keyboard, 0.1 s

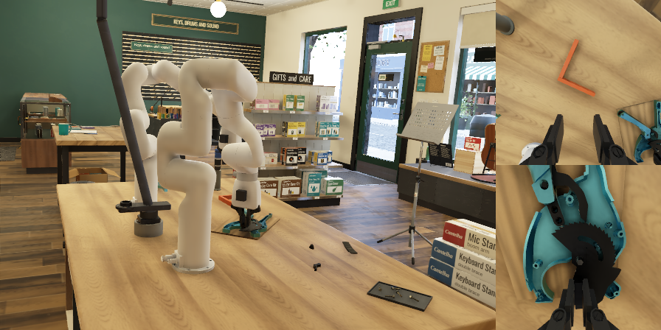R 16 478 1603, 1 100 0, 92 0 -40, 10. L -67 332 2036, 0 100 0, 81 0 -58, 41. Camera 1293, 1 17 99, 100 -6 0

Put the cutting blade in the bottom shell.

R> x10
